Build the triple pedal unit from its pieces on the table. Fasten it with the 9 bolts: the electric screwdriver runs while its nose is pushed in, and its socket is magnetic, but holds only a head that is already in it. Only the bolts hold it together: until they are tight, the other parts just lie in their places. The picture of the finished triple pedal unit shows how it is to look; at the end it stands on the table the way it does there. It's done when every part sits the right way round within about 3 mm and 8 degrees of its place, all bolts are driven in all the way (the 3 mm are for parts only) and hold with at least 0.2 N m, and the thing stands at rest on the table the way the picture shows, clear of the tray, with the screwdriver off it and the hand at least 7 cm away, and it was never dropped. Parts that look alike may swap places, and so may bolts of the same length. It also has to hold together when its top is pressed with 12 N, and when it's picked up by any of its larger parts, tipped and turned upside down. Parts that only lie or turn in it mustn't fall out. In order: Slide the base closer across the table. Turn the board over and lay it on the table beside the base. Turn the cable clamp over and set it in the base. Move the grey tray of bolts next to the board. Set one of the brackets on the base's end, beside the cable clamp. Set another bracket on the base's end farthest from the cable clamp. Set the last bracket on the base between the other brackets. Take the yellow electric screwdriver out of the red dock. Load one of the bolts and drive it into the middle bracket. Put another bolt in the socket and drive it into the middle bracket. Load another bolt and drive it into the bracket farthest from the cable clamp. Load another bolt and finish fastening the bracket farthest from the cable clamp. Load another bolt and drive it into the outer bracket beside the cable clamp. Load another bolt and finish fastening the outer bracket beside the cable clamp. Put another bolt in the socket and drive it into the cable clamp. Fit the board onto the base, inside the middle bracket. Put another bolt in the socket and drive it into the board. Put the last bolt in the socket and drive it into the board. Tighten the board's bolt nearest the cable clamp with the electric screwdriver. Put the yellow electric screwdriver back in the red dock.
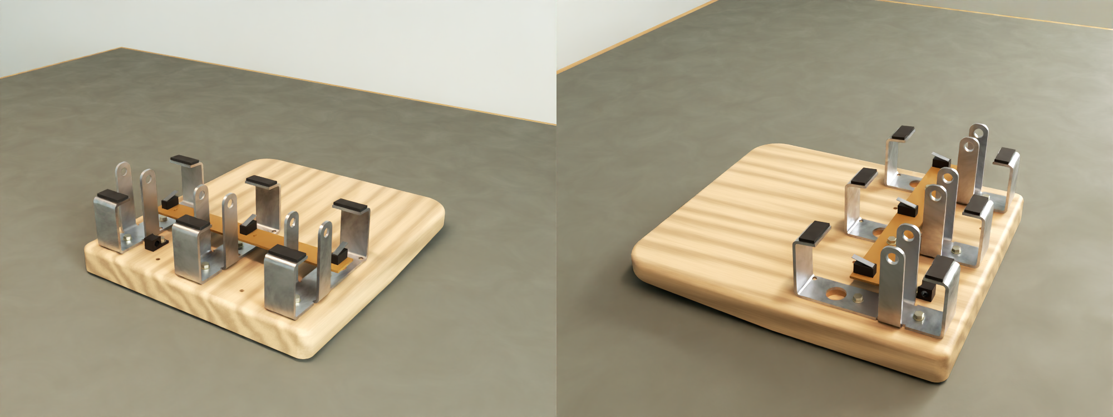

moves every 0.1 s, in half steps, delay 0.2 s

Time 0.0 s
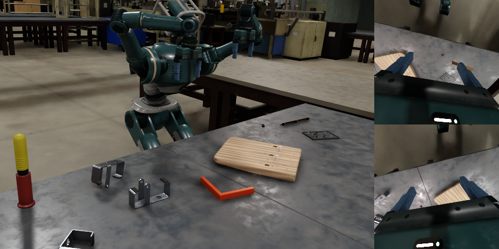C518 R508578626500600499571501570110e436525643 L576562692500600500571500570110e599542755

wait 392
R500494500 L500494500
R500482500e500482500 L500482500e500482500
R500468500e500466500 L500468500e502466501
R500458500e500454500 L500458500e502456501
R500450500e500448500 L500450500e502448501
R500440500e498438499 L500440500e502438501
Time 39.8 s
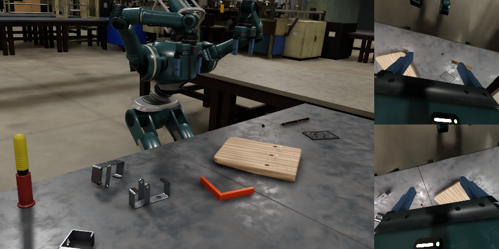C518 R508573626500600499571501570110e436521643 L576557692500600500571500570110e599538755

R500434500e499432497 L499434502e503432499
R500432500e497426493 L500432500e506430499
R500434500e498422489 L500436500e511430498
R500440500e495422485 L500440500e516432498
R500450500e495426482 L500448500e518436498
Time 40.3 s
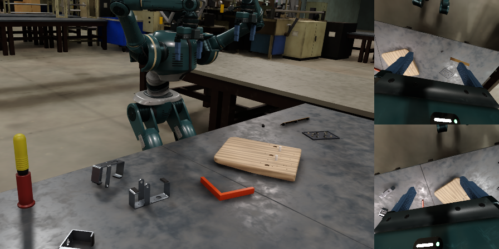C518 R508556625500600499571501570110e437507645 L576540692500600500571500570110e597523755

R500460500e492434478 L498460499e521446497
R500472500e494446477 L498472499e523460498
R500486500e494462480 L501486498e521476497
Re495478485
hold
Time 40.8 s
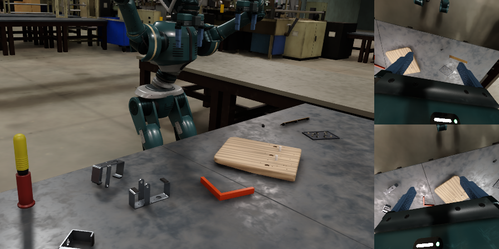C518 R508545626500600499571501570110e437495645 L576529692500600500571500570110e597510755

hold
hold
hold
hold
hold
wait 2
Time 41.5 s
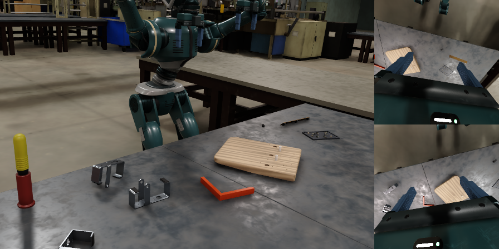C518 R508545626500600499571501570110e436492643 L576529692500600500571500570110e599509755

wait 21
B501500501
B508499508
B522497520
B538496534
L506504494 B550496544
B556495550
B557495551
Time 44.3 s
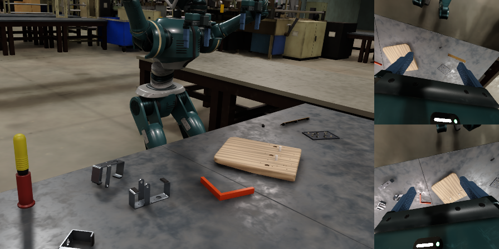C518 R519545621501600499567500574110e447492634 L583528691500600499567500574110e603508754

B553495548
B544496540
B530497528
B514499514
hold
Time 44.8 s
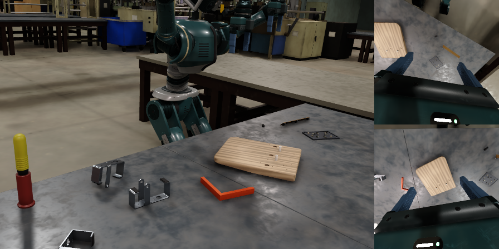C518 R561545607500600499553501585110e486492607 L611529687500600500553500585110e619508754

hold
hold
hold
hold
hold
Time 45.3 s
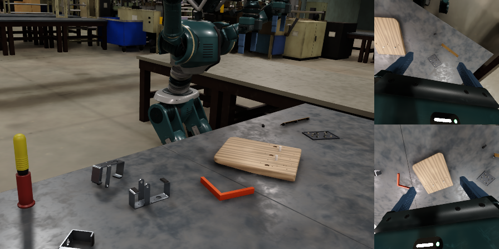C518 R565545606501600499551501586110e491492605 L614529688500600500551500586110e620508754

hold
hold
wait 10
R496498495500504500500
R492494487499508497500
R485490479500514496500
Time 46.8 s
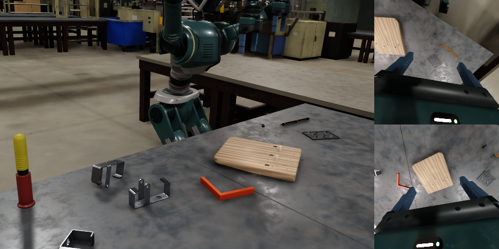C518 R566545606500600499551501586110e492492605 L614529688500600500551500586110e620508754

R479488470502520494500
R472486463503526492500
R465484458503530492500
R457486453504534491500
R453488448505538489500
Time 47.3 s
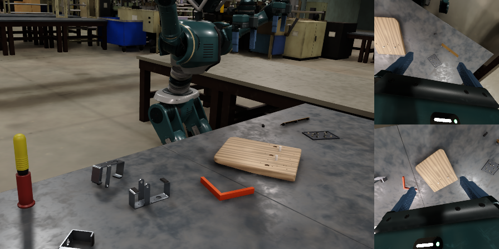C518 R560542599506600500566496575110e485494603 L614529688500600500551500586110e620508754

R448492447508542488500
R445498448512544489500
R443506449515546488500
R443514451518548488500e442570479
R447522456522548488500
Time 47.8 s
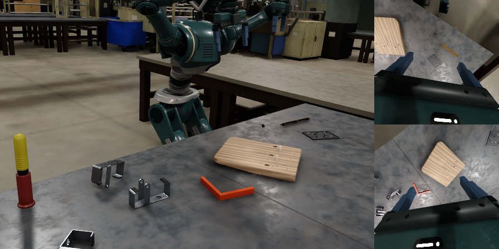C518 R546540585517598504588483545110e469503600 L614529688500600500551500586110e620508754

R454534461525546490500
R466544468529544492500
R479550477532542492500
R493556486535540494500
R511564490539538499500e515600476
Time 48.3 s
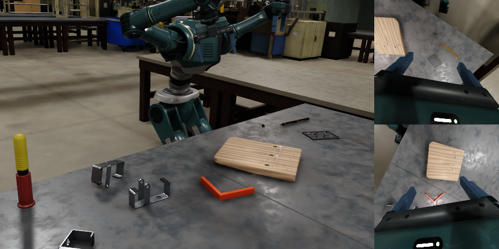C518 R535549575532593516595468498110e456525595 L614529688500600500551500586110e620508754

R531568496541538503500e530588479
R548572503542540508500e545584479 Le500500500
R565572506542540515500e560576477
R580570509544542521500e573564476
R583564511539540525500e574544481
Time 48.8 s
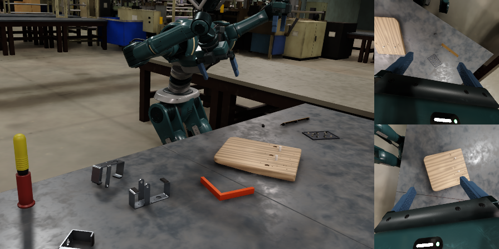C518 R542566574540584536586478454110e461551589 L614529688500600500551500586110e621508755

R580562513531538530500e571530486
R582558517527536532500e572518487
R581554522520534535500e574510488
R579548522515534536500e575502491
R576540523508532536500e575492494
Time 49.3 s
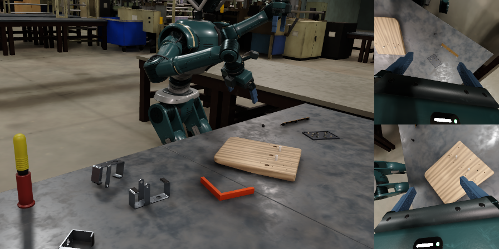C518 R565583578533581549564519425110e481563584 L614529688500600500551500586110e620508754

R571536522503532535500e573484497
R565530521497532534500e571478501
R560524515493532533500e567474503
R555518511489530531500e566468505
R549510505484530528500e561466506
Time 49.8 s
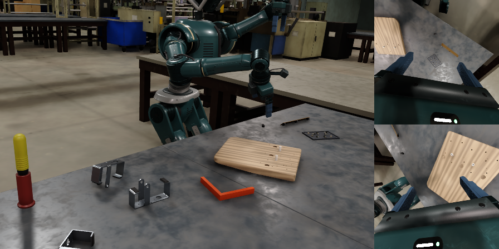C518 R584592584519587544529538412110e501560582 L614529688500600500551500586110e621508754

R543504499481530526500e554462509 Le500500500
R537500495479530522500e549462513
R533494490479528517500e542458513 Le501494503
R528496487479526515500
R524490482478524512500e532468513
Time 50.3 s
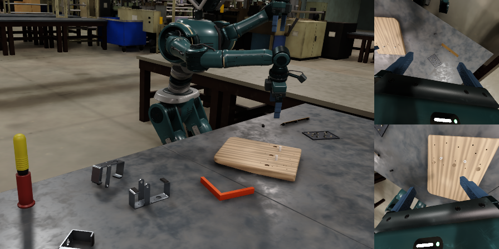C518 R597594584507596526495527404110e518551585 L614528688500600500551500586110e621508754

R521484483480522509500
R515484484481520507500e521468511
R513486487482516505500
R511488486486514503500e515476510
R508492488491510503500
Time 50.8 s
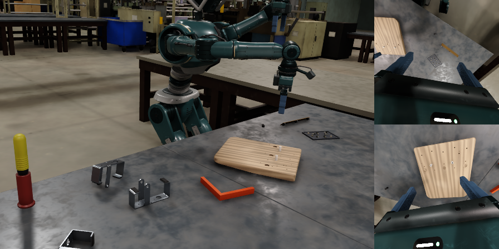C518 R603591580502600507472507404110e526542588 L614529688500600500551500586110e620508754

R505492492492508502500
R502494497
hold
hold
hold
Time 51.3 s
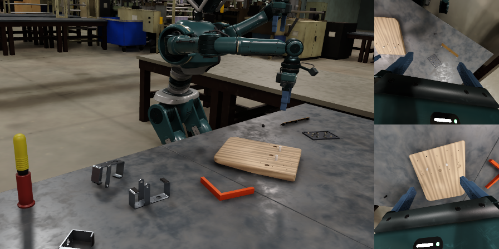C518 R604589578500600500465500406110e529538590 L614529688500600500551500586110e620509754

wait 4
R500504500500500500460
R500516500500500500460
R499534502500500500460
R499562502500500500460
R499586502500500500462
R498602499
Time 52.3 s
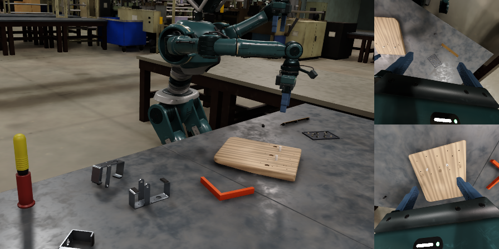C518 R604593578500600500465500406090e529540590 L614529688500600500551500586110e620509754

R498602499
R501592498
R501576498
R500548500
R500524500
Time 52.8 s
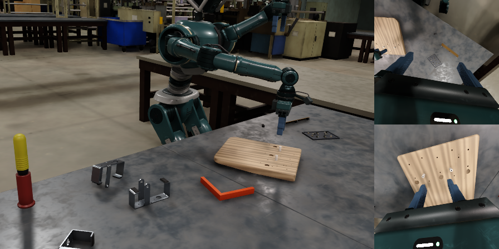C518 R604616578500600500465500406052e530551590 L614529688500600500551500586110e620509754

hold
hold
hold
R500500500
hold
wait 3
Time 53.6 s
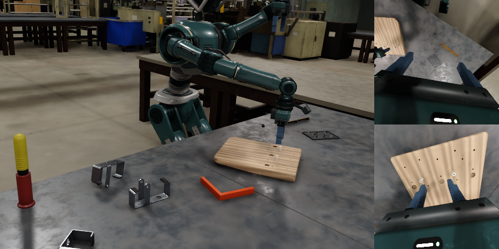C518 R604625578500600500465500406052e530555590 L614529688500600500551500586110e620509754

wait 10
R500502500
R501508498
R501518498
R501530498
R501540498
R501544498
R501542498
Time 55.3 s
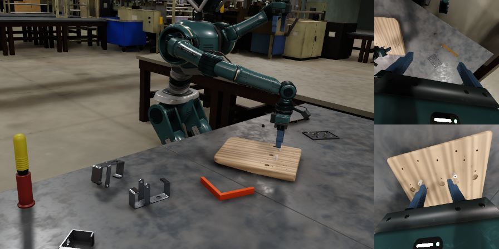C518 R604630577500600500466500406052e531557591 L614529688500600500551500586110e620509754

R503534499
R502524501
R500512500500502500500
R500506500500502500533
hold
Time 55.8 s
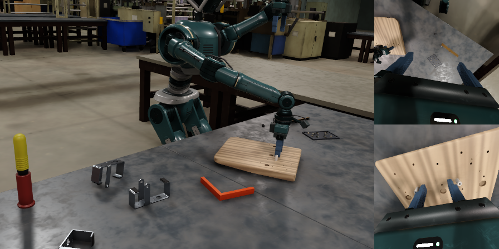C518 R604639577500600500465500406052e534562593 L614529688500600500551500586110e620509754

hold
hold
hold
hold
hold
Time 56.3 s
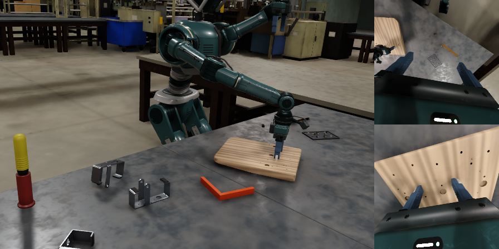C518 R604639577500600500465500406071e534562593 L614529688500600500551500586110e620509754

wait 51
R498500503e500492500
R495500504
R485500512501506498500
R475500520502510501500
R464500527502514501500
R457500529502516501500
R452500531502520504500
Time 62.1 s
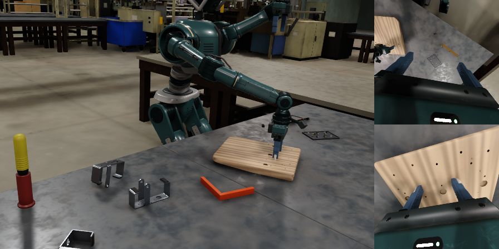C518 R603639578501600499462500407071e531560592 L614529688500600500551500586110e620508755

R451500532504520505500
R451500532504520505500
R449500534502520504500
R451500532502520504500
R452500533505518503500
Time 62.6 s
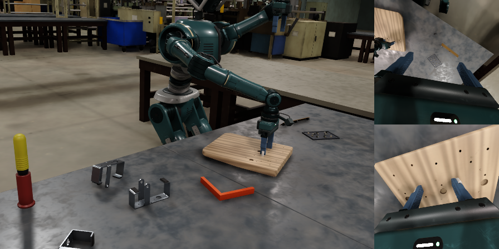C518 R594639584502600499451500413071e520558586 L614529688500600500551500586110e620508755

R456500531504518505500
R462500525504516505500
R471500519502512504500
R478500512
hold
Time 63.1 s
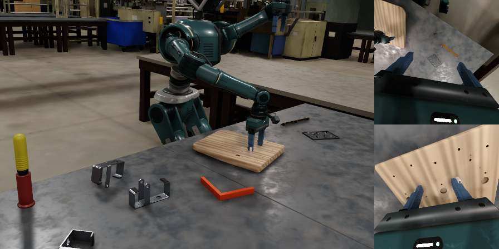C518 R584639592502600499439501421071e512557584 L614529688500600500551500586110e620508755

hold
R492500502502504504500
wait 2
R493500503502504504490
R494500501502504504490
R494500501503504502490
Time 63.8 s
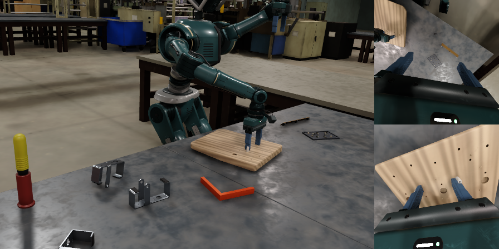C518 R582639593502600499437501422071e510557583 L614529688500600500551500586110e620508755

R498498499502502501495
hold
hold
hold
hold
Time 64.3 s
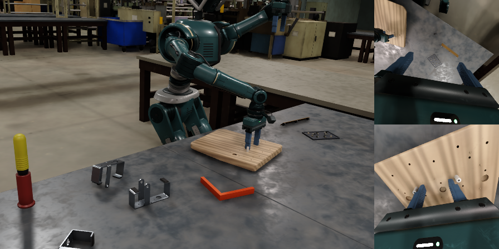C518 R581639593500600501436501423056e510557583 L614529688500600500551500586110e620508755

hold
R500494500
R500484500
R501468498
R501454498
R500448500
R499450502
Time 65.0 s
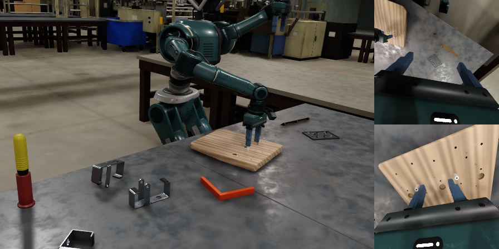C518 R581634593501600500436501423056e510556583 L614529688500600500551500586110e620508755

R500464500e497478498
R500478500
R500490500
R500496500
hold
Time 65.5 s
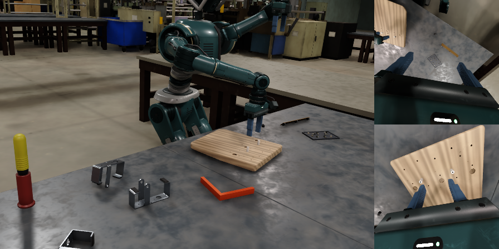C518 R581624593501600500436501423056e508551582 L614529688500600500551500586110e620508755

hold
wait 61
B500501498
B500505487
B501511469
B503516452
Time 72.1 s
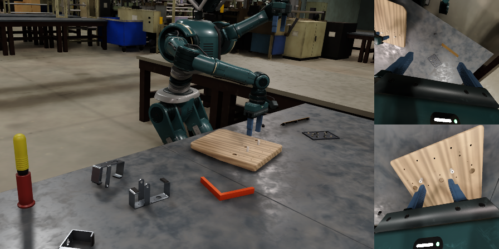C518 R581624593500600501435501424056e508550582 L614529687500600500551500586110e621508754

B504520442
B504521440
B503519446
B502514458
B501508476
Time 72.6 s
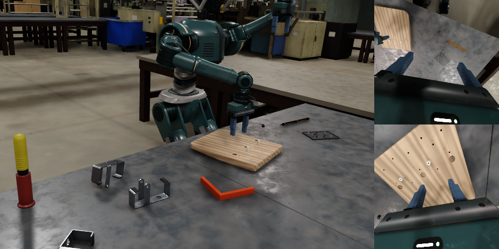C518 R563624589501600500422501437056e491550592 L614529676500600500567500575110e632508742

hold
hold
hold
hold
hold
